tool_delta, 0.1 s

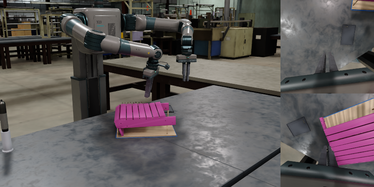R 37 432 1679, -16 97 16, -41 9 -91, 6. L 305 402 1975, 0 100 0, -97 0 -24, 12. Base. Camera 582, 0 24 97, 100 1 0

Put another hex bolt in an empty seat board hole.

R500513516497493504494 L500500500 B500500500
